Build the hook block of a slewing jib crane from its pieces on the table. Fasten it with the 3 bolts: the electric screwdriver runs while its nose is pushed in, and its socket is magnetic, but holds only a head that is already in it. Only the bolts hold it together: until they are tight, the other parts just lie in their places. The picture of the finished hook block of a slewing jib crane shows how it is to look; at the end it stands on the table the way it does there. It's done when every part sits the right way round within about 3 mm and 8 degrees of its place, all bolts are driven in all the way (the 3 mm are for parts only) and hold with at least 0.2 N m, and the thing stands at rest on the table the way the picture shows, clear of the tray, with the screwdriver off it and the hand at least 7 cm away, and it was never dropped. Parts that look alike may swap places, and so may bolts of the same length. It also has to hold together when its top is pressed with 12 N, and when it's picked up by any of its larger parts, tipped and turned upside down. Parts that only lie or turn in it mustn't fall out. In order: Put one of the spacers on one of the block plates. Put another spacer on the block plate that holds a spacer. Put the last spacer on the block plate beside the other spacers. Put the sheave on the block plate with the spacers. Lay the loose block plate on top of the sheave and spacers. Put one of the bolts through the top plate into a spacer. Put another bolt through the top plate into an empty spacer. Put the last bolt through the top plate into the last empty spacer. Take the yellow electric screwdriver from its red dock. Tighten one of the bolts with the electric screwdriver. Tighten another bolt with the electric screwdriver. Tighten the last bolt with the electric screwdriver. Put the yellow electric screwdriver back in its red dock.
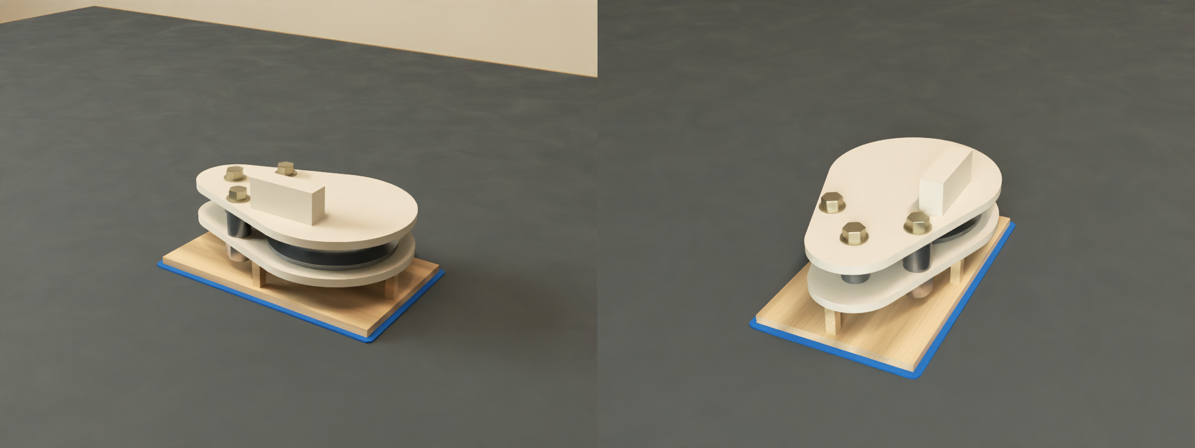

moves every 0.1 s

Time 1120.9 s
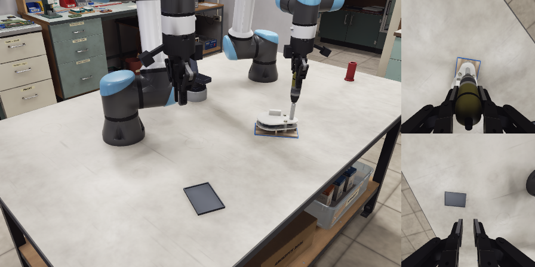C530 R487589447500600499453501588019 L581611530502600500501500400033

hold
hold
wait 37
L500502500
L500495500
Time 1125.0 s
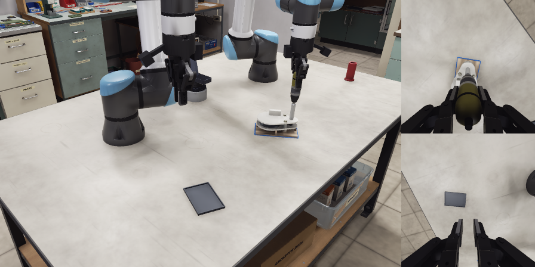C530 R487589447500600499453501588019 L581611530502600500501500400033

L503485504
L508476511
L517473522500499499500
L526482531500498500500
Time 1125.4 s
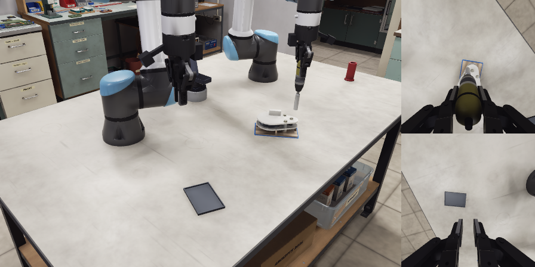C530 R487589447500600499453501588019 L586602536502600498502498400033

L531490538501496500500
L533494540501495500500
L533496540501495499500
L532497540501495499500
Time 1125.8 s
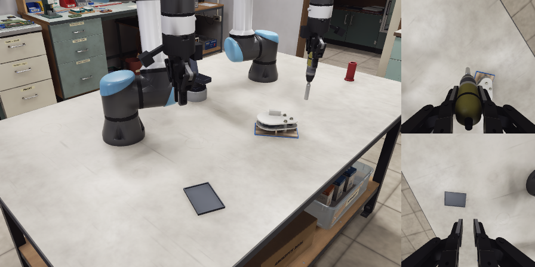C530 R487589447500600499453501588019 L600600554502600499509499400033

L532496541501495499500
L532494543501495500500
L532494543501495500500
L533495542501495499500
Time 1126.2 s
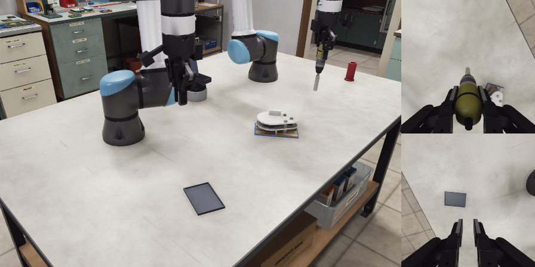C530 R487589447500600499453501588019 L614599572501600499517499401033

L533497541501494499500
L532497540501494499500
L533497541501495499500
L534496542501495499500
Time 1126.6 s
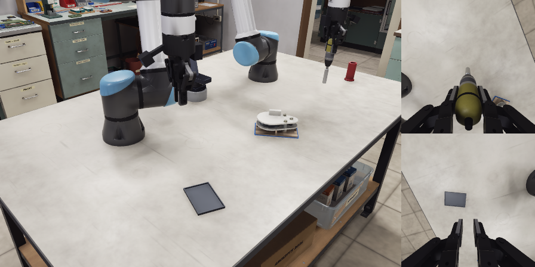C530 R487589447500600499453501588019 L628598590502600500524499403033

L534496542501495500500
L532497541501495500500
L533496541501494499500
L533495540501494499500
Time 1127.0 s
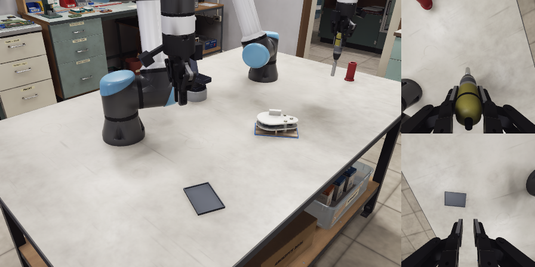C530 R487589447500600499453501588019 L642597608501600500533499405033

L533495541501495499500
L532494540501495499500
L532495540501495500500
L532496541501495500500
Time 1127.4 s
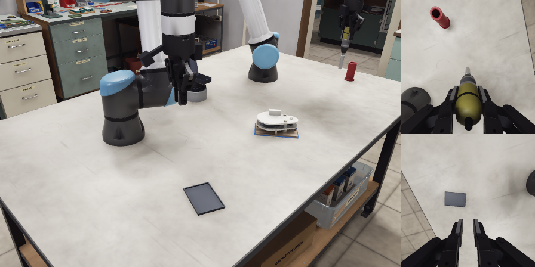C530 R487589447500600499453501588019 L656595626501600500540500408033

L532497542501495499500
L532497540501495499500
L534497541501495500500
L535496541501495500500
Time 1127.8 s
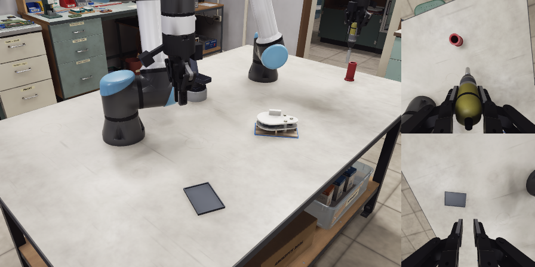C530 R487589447500600499453501588019 L670594644501600500546500411033

L533496539501496499500
L530497537500497499500
L526499533500498499500
L521503527
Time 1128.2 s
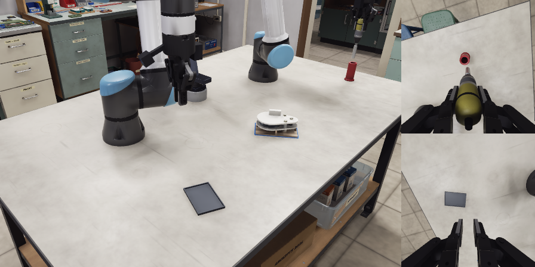C530 R487589447500600499453501588019 L682593660502600500550499413033

L515507519501499500500
L507510509
L502508503
L500503500
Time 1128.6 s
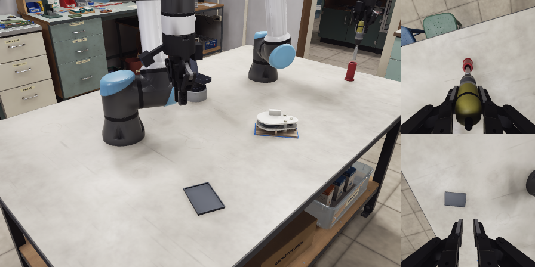C530 R487589447500600499453501588019 L685597664501600501551500414033

hold
hold
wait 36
L500500500
L500502500
